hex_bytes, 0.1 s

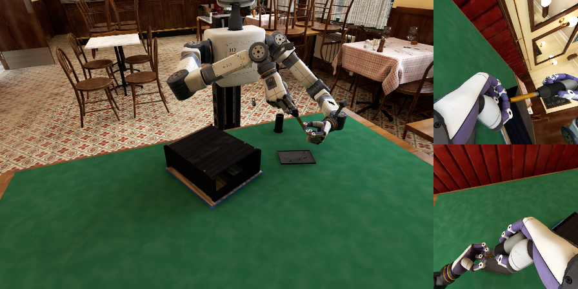R 259 407 860, 61 77 17, -13 31 -94, 25, tips 15 24 124, 24 61 125, 6 65 126, -10 43 56, -22 42 51. L 324 527 887, -99 -16 -4, -1 -18 98, 0, tips 18 -39 106, 20 -51 108, 6 -44 64, -10 -42 58, -22 -41 52. Base. Camera 1441, -2 55 83, 100 4 0

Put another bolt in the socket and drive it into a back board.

800800800800800800E658008008008008008008008008008008008008008008007FB7FF8028007AE805FFF800800800800800800800800800800800800800800800800800800
